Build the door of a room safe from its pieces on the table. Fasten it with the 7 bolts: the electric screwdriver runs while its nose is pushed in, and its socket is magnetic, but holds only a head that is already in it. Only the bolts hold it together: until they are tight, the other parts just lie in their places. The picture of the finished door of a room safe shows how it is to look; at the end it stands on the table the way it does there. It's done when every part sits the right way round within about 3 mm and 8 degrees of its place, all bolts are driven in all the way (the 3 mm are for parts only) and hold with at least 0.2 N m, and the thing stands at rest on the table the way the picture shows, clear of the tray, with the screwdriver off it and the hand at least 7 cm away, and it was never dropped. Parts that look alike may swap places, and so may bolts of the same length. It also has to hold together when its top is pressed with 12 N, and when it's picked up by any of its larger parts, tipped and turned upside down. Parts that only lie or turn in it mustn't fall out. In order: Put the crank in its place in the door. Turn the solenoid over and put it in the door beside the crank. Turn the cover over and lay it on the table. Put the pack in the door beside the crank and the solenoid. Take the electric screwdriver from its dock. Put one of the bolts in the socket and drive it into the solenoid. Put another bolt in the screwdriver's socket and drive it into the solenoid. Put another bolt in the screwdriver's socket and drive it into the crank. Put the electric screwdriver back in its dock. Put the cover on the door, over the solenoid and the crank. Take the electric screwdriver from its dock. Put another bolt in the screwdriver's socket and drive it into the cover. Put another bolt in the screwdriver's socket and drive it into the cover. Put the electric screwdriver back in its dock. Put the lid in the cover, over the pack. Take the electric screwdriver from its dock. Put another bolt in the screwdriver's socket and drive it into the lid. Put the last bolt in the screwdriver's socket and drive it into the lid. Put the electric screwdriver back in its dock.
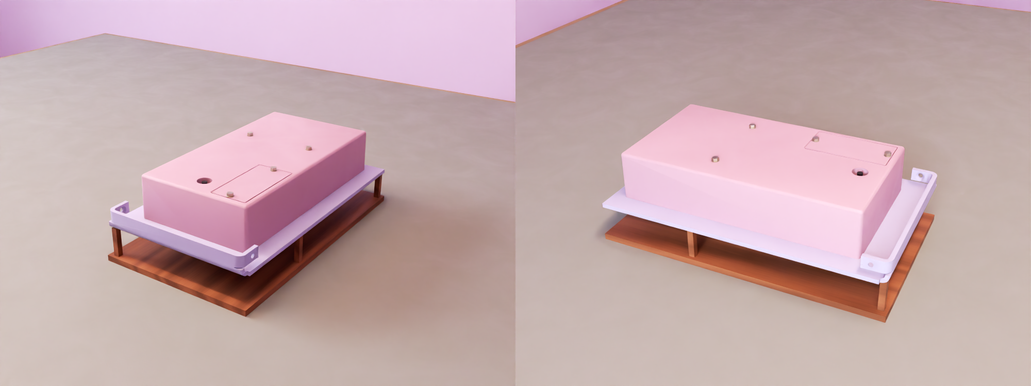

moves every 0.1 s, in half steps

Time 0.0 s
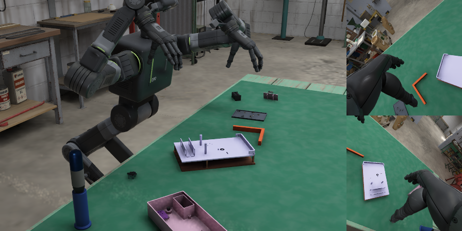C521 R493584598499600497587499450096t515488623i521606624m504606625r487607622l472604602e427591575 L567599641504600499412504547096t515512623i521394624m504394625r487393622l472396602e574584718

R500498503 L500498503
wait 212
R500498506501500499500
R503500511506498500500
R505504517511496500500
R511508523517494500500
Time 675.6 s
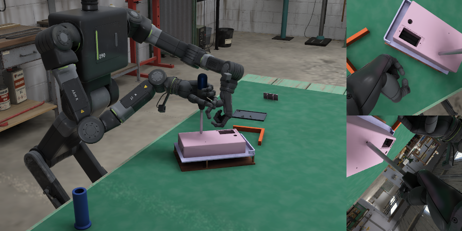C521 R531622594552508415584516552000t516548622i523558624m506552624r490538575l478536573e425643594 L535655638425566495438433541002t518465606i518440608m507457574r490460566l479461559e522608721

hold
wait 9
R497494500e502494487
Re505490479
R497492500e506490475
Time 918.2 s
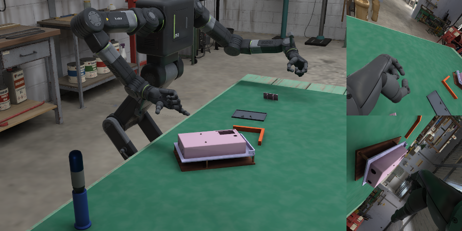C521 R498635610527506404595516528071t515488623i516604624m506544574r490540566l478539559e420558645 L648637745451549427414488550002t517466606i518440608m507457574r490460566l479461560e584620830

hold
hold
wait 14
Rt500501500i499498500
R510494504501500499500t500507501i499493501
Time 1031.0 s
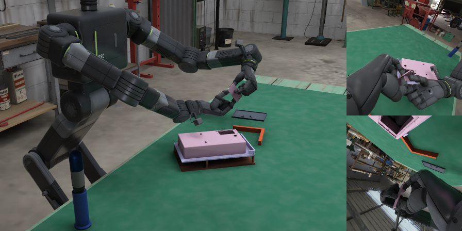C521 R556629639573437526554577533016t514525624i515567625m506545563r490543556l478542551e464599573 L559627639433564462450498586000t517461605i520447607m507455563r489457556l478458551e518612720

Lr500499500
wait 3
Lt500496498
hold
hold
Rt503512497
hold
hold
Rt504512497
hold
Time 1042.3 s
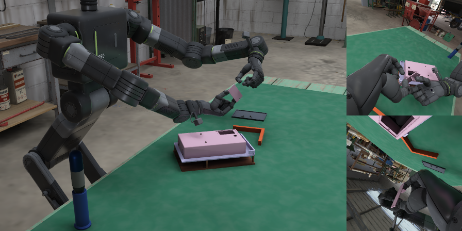C521 R556629639573437526554577533016t516525624i515567624m506545563r490543556l478542551e464599573 L566619644433564462450498586005t518467606i518438608m506457574r490460566l479461559e522606719

hold
hold
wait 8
R497498497496498498500
R497498491489492497500e492504489
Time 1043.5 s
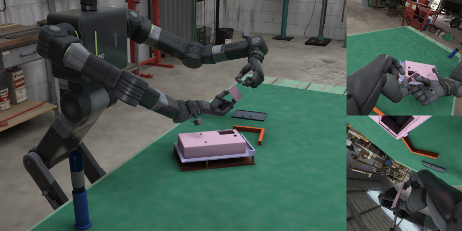C521 R556629639573437527554577533016t516525624i515567624m506545563r490543556l478542551e464598573 L566619644433564462450498586005t518467606i518438608m506457574r490460566l479461559e522606719

R497498486476484492500
R498500480461474485500e489488471
R496500479448466480500e495474469 L500496500t499506501i499495500
R498502477442462480500e495470469 L506490503t499511500i499490499
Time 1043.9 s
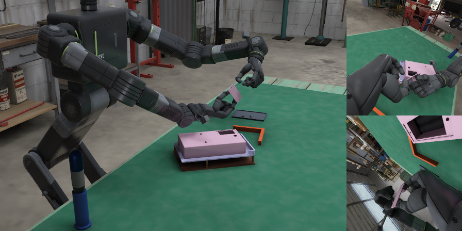C521 R556629636561441552557579523016t515525624i515567624m506545563r490543556l478542551e462596568 L566620644433564462450498586006t518468606i518437608m506457574r490460566l479461559e522606718

R498496480438460479500e502458476 L508486509496504496500t498515501i498485499
R499496482437460480500e510448487 L503488514488514487500t498511501
R499494482435460479500e518438499 L494496517481524477500t498506500i499494500
R499494484438460479500e522434509 L485504517472532468500
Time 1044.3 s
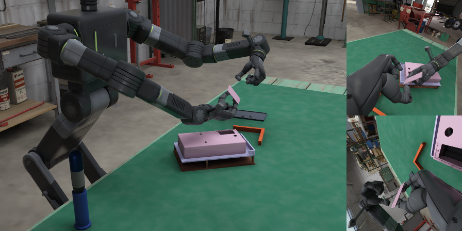C521 R556629634540459582562578508016t515525624i515567624m506545563r490543556l478542551e463587564 L568618646435566463455505589027t516482607i516423607m506457574r490460566l479461559e523605718

R500492486437460477500e525434518 L481508515470536465500t501501499
R499492487438460479500 L481512512472532468500t501501500
R499492490438460479500 L479514504478524477500
R494496494441462482500e526440542 L473522495488514487500
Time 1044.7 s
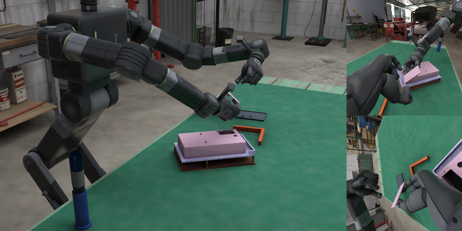C521 R556629632511495599573568495016t515525624i515567624m506545563r490543556l478542551e468573569 L565620648442573463478530593029t516483607i516423607m506457574r490460566l479461559e522608718

R494498503452468485500e518464530 L472524491
R494500514471480489500 L476522490
R494506525487490495500e507506513 L483518491
R495502532496498498500e501512507
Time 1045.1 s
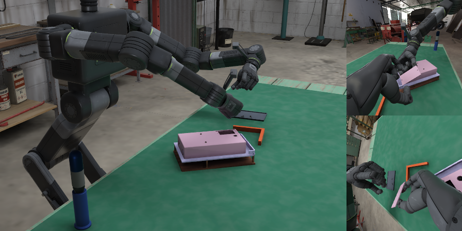C521 R554630635493523597580559492016t515525624i515567624m506545563r490543556l478542551e471568573 L561625646443573463483534593029t516484607i516423607m506457574r490460566l479461559e519612718

R497504525
R494502514 L496498498
hold
hold
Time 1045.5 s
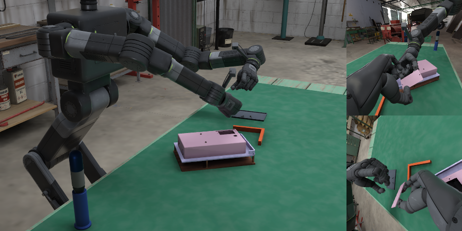C521 R554631638493523597580559491016t515525624i515567624m506545563r490543556l478542551e471570574 L560626646443573463483534593029t516484607i516423607m506457574r490460566l479461559e519612718

hold
hold
R497498500
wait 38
L494500497
L490506493
L485512487499502499500
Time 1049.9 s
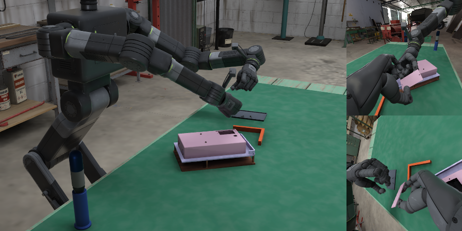C521 R554631638494523597580559491016t515525624i515567624m506545563r490543556l478542551e471570574 L560626646443573463483534593029t516484607i516423607m506457574r490460566l479461559e519612718

L482516484
L481518483
L481520485500502500500
L482518490
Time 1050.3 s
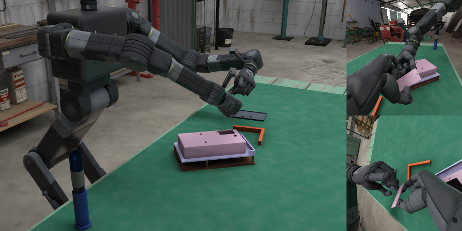C521 R554631638494523597580559491016t515525624i515567624m506545563r490543556l478542551e471570574 L557630643443573463485534593029t516484607i516423607m506457574r490460566l479461559e517615717

L486514491
L489508494
L493504496
hold
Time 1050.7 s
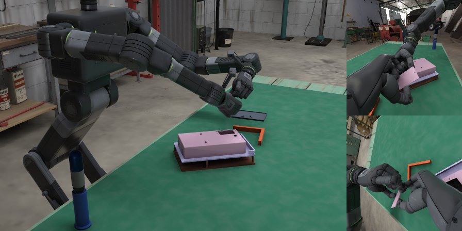C521 R554631638494523597580559491016t515525624i515567624m506545563r490543556l478542551e471570574 L555633641442573464485534593029t516484607i516423607m506457574r490460566l479461559e516616717

hold
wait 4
L496498501
hold
hold
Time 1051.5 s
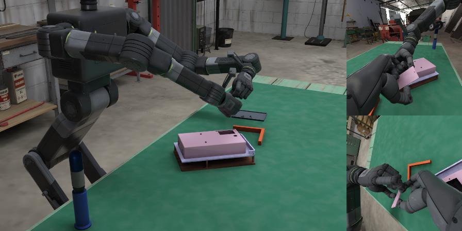C521 R554631638494523597580559491016t515525624i515567624m506545563r490543556l478542551e471570574 L555633642442573464485534593029t516484607i516423607m506457574r490460566l479461559e516616717

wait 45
L497498500t500498500i500502500
L496498501497498500500t500496499i500504499m500500497r500500498l500499498
Lt500496499r500500497l501500497
L496500501t501495499i501504499m500500497l501499497
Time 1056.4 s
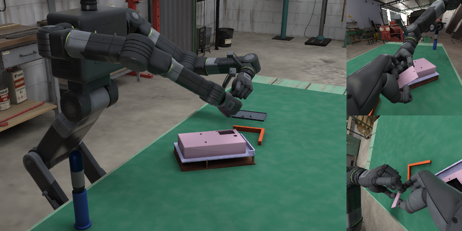C521 R554631638494523597580559491016t515525624i515567624m506545563r490543556l478542551e471570574 L555633642443573462484535592024t516480606i517426607m506457572r490460564l479461557e515617718

Li500503500m500500497r500500497l501499498
Lt501499500i500501501m500500503r500500503l500500503
L496496498i500501501m500500503r500500503
Lt500499500i500502500m500499500r500499500l500500501
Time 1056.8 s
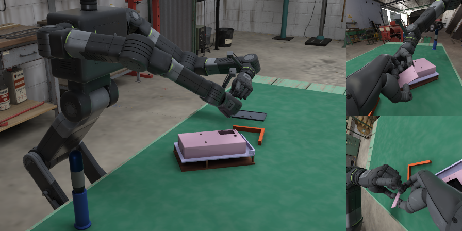C521 R554631638494523597580559491016t515525624i515567624m506545563r490543556l478542551e471570574 L555633642443573462484535592021t517478606i517428607m506457573r490460565l479461559e515617718

Lt500497500i501504499m500500497r500500497l500500497
L497498500r500500497l501500497
Lt500496500i500503500m500500497r500500497l500500498
Li500503500m500500497r500500497l500499498
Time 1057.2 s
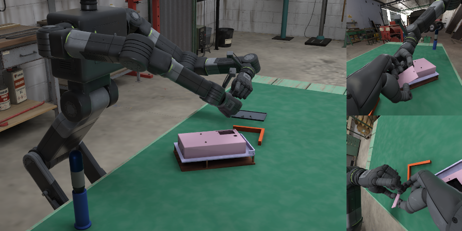C521 R554631638494523597580559491016t515525624i515567624m506545563r490543556l478542551e471570574 L555633642443573462484535592018t517477606i517431607m506457570r490460562l479461556e515617718

Lt500496499m500500497l500500498
Li500504499m500500497r500499498l500499498
Ll500499498
Lm500499498r500499499
Lr500499499
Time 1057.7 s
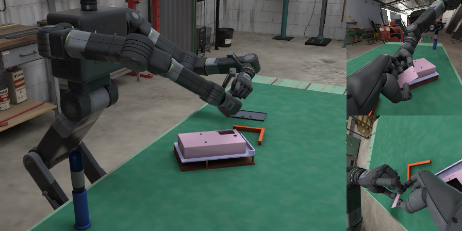C521 R554631638494523597580559491016t515525624i515567624m506545563r490543556l478542551e471570574 L555633642443573462484536592018t517476606i517431607m506456565r490458558l478459553e515617718

hold
Rt502511498
hold
hold
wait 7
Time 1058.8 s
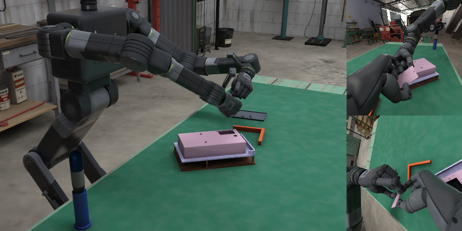C521 R554631639494523597580559491016t515525624i515567624m506545563r490543556l478542551e471570574 L555633642443573462484535592017t517475606i517432607m506456565r490458558l478459553e515617718

hold
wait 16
Lt501496499i501503499
Rt502514497i502487497
hold
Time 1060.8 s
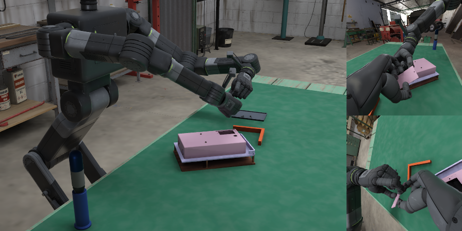C521 R554631639494523597580559491016t515525624i515566625m506545563r490543556l478542551e471570574 L555633642443573462484535592015t517474606i518433607m506456565r490458558l478459553e515617718

Rt501514497
Li500503500
hold
hold
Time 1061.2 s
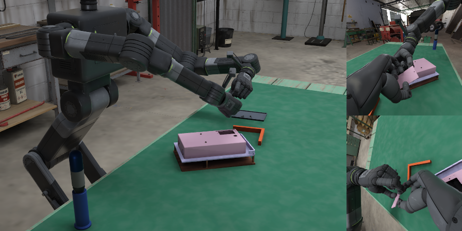C521 R554631639494523597580559491016t515525624i515566625m506545563r490543556l478542551e471570574 L555633642443573462484535592014t517473606i517433607m506456565r490458558l478459553e515617718

hold
hold
hold
hold
Rt502514497
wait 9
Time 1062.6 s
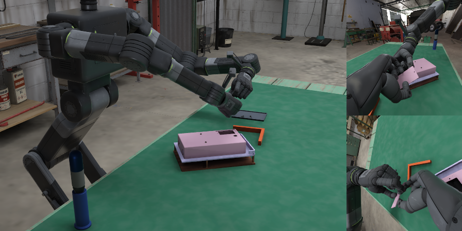C521 R554631639494523597580559491016t515525625i515567625m506545563r490543556l478542551e471570574 L555633642443573462484535592013t517473606i517433607m506456565r490458558l478459553e515617718

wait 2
Lt500498499i500504499
hold
Lt500498500
Rt501512498i501489497
Rt501505499i501495499
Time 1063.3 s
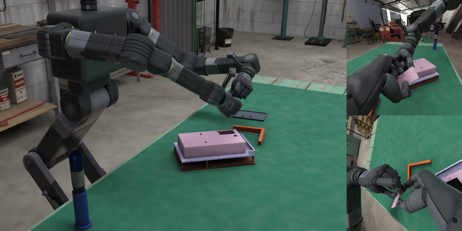C521 R554631639494523597580559491016t515525625i515567625m506545563r490543556l478542551e471570574 L555633642443573462484535592012t517472606i517434607m506456565r490458558l478459553e515617718

Rt500499500i500501500
hold
Rt500498500i500502500
Ri500502500 Lt500498499i500504499
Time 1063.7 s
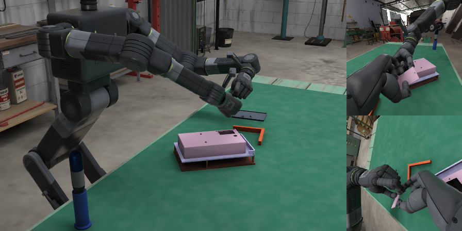C521 R554631639494523597580559491019t515523625i515568625m506545563r490543556l478542551e471570574 L555633642443573462484535592011t517471606i518435607m506456565r490458558l478459553e515617718

Rt500495500i500505500m500500501 Li500503500
Rt501495499i500507500m500499505r500498503l500499501 Lt500497499
Ri500507500m500498507r500498506l501498505 Li501503499
Rt500499500i500506501m500498508r500499505l500498504 Lt501497499
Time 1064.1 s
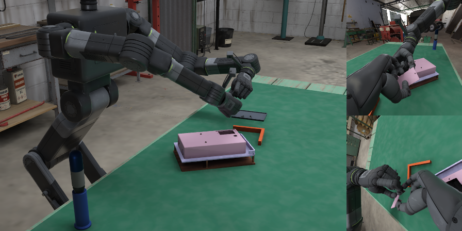C521 R554631638494523597580559491025t515519624i515574625m506544566r490541557l478541551e471570574 L555633642443573462484535592009t517470606i518437607m506456565r490458558l478459553e515617718

Rm500500506r500500503l501498506 Li501503499
Ri500502500m500501505r500500505l500499505 Li500503500
Rt500505499i500496499m500501502e499510496 Lt500497500
Rt501510498i501490498m500500499r500500501l500501500 Li500503499
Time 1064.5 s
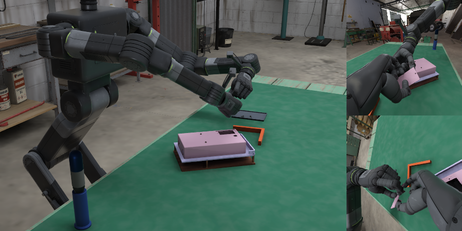C521 R554631639494523597580559491027t514519624i515577625m506544574r490540565l479539559e470570574 L555633642443573462484536592007t518469606i518438607m506456565r490458558l478459553e515617718

Rt502515497i502485498m500500497r500500497l501500497 Lt500497499i500504499
R496498498t501511498m500500497l501501497
Rt501507499i501495499m500500497r500500497l501501497 Lt501497499
R496500498t500503500i500498500m500500497r500500497
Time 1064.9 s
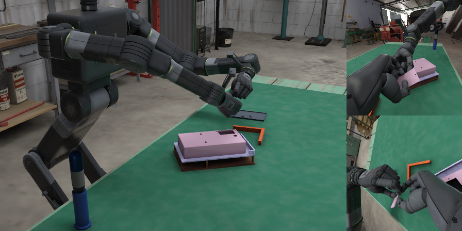C521 R554631638494523597580559491013t516528623i516567624m506544571r490540562l479540556e470571573 L555633642443573462484535592006t517468606i518439607m506456565r490458558l478459553e515617718

R494500500i499500501m500500497l500500498 Lt501496499i501503499
Rt499498501i499502501m500500497r500501498l500500498
R496500501l500500499
Rm500500501r499501501l500500501 Lt501498499i500502499
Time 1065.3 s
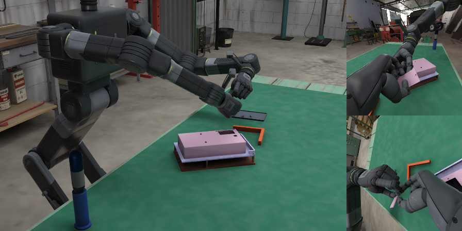C521 R554632638494523597580559491011t516529623i515567625m507544567r490541559l479540554e470571572 L554633642443573462484535592005t517468606i519440607m506456565r490458558l478459553e515618718

Rt499494501i499503500m500500507r500499507l500499506 Lm500500501r500500501l500500501
Rt499488501i500507500 Lt501499500i500501500m500501503r500500502l500501502
R497498500t499486501r500499505 Lm500501504r500501503l501501503
Rt499488501i500504501 Lt500501500i499500500
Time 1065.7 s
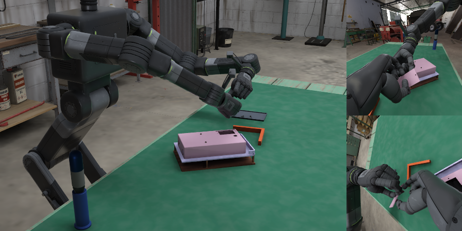C521 R554632638493523597580559491024t515520624i515573625m507544573r490540566l479539559e470571573 L555633642443573462484536592004t518467606i518440608m506457568r490458560l478460554e515617718

Rt500497500 Lt500499500i500501500m500500503r500501502l501500502
Rt501502500 Lr500500502l500500502
Rt501504500 Lt500499500i500499500m500500502
Li500501500m500500502r500500502
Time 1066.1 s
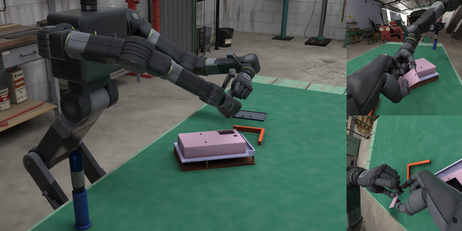C521 R554632638494523597580559491027t515517624i515575626m507544574r490540566l479539560e470571573 L555633642443573462484536592004t518467606i518440608m506457570r490459563l479460557e515617718

hold
Li500499500l500501501
Ri500500499 Li500501499
hold
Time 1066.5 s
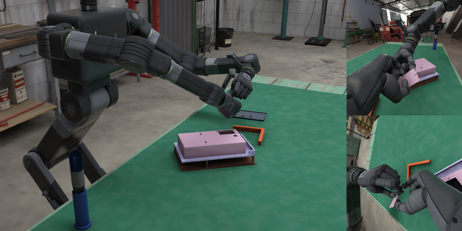C521 R554632638494523597580559491026t515519625i515575626m507544574r490540566l479539560e470571573 L555633642443573462484535592004t518467606i518439608m506457572r490459564l479461558e515617718

Li500499500m500500501
Li500501500
Li500499500
Lt500501500r500500501
hold
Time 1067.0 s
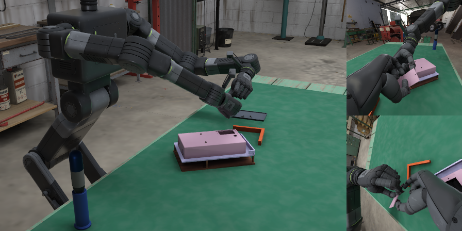C521 R554632638494523597580559491026t515519625i515575625m507544574r490540566l479539560e470571573 L555633642443573462484535592004t518467606i518439608m506457572r490459564l479461558e515617718

Lt500501501m500500502r500500502l500500502
Lt500501501
hold
Ri500500501
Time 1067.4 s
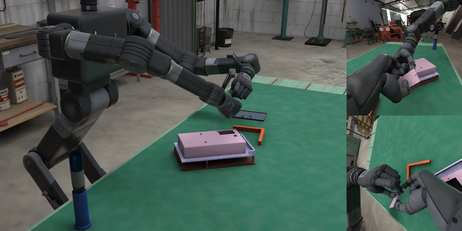C521 R554632638494523597580559491026t515519625i515575625m507544574r490540566l479539560e470571573 L555633642443573462484535592005t517468606i518438608m506457574r490459566l479461560e515617718

hold
hold
hold
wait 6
Ri500499499
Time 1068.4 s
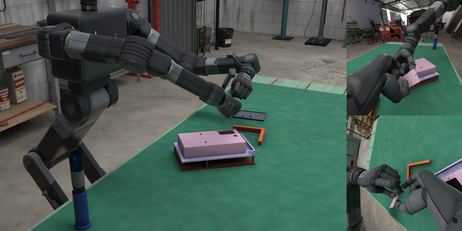C521 R554632638494523597580559491026t515519625i515575626m507544574r490540566l479539560e470571573 L555633642443573462484535592005t517468606i518438608m506457574r490459566l479461560e515617718

hold
hold
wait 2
Ri501501500
hold
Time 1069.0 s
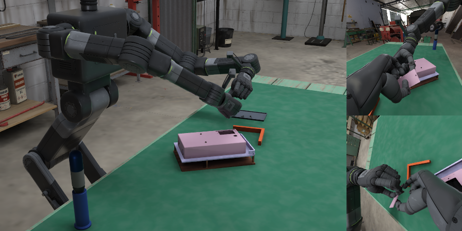C521 R554632638494523597580559491025t515519625i515574625m507544574r490540566l479539560e470571573 L555633642443573462484535592005t517468606i518438608m506457574r490459566l479461560e515617718

hold
Ri500500501
hold
hold
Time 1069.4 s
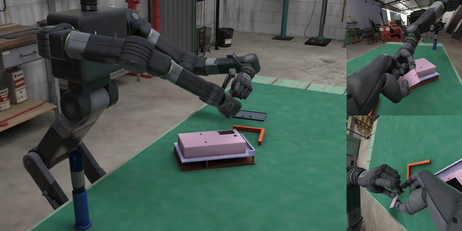C521 R554632638494523597580559491026t515519625i515575626m507544574r490540566l479539560e470571573 L555633642443573462484535592005t517468606i518438608m506457574r490459566l479461560e515617718

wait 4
Ri499500500 Lt501500500
hold
Ri499500499
hold
